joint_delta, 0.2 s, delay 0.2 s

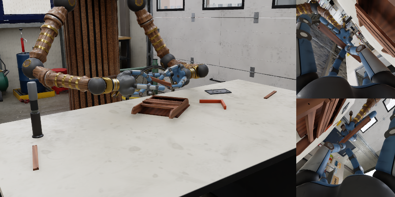R joints 66 41 -97 93 128 -59 -90, 607 -23 925, 0 100 -8, 1 8 100, 7, tips 0 -14 179, 146 0 158, 0 13 179, -145 0 159. L joints 75 27 -84 93 112 -78 -82, 588 79 921, 1 -100 -7, -3 7 -100, 0, tips 0 10 179, 126 0 172, 0 -9 179, -135 0 167. Torso joints 361. Base. Camera 1891 -872 1266, -80 53 -27, 55 83 -2

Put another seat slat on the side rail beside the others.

R455595534424500461528499t500499500i501500500m500500500r498500499 L494567469565404536646500t500496499i501500499m500507496r500500500
